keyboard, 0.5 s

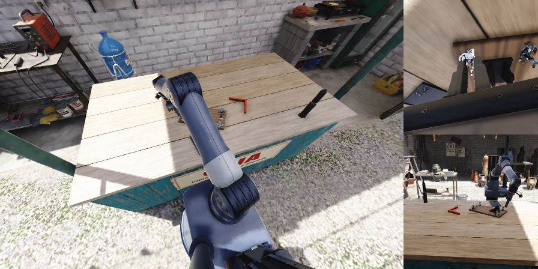R -148 642 615, 29 96 -1, 2 0 100, 13. Base. Camera 1469, 0 82 57, 100 0 0

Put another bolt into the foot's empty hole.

> d36 r42 s37 k3 q3 j13
